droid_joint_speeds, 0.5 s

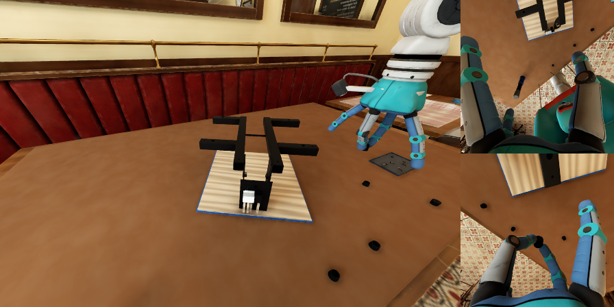R joints 48 100 -68 131 -95 65 -45, 299 -420 958, 0 0 -100, 0 -100 0, 11, tips 0 -11 124, 81 0 119, 0 14 123, -81 0 119. L joints 114 18 -60 79 -70 105 0, 349 -63 1249, 0 0 -100, 0 -100 0, 126, tips 0 73 123, 96 0 108, 0 -73 123, -96 0 108. Torso joints 512. Base. Head -24 34. Camera 157 -36 1125, 76 -34 -56, -41 -91 0

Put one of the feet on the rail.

[0.33, -0.42, 0.09, -0.29, 0.13, 0.39, 0.11, 1.00, 0.000, 0.000, 0.000, 0.000, 0.000, 0.000, 0.000, 0.000, 0.000, 0.000, 0.000, 0.000, -0.01, 0.00, -0.01, 0.02, -0.01, -0.01, 0.01, 0.00, 0.000, 0.000, 0.000, 0.000, 0.000, 0.000, 0.000, 0.000, 0.000, 0.000, 0.000, 0.000, 0.007, 0.000, 0.000, 0.000, 0.00, 0.00]
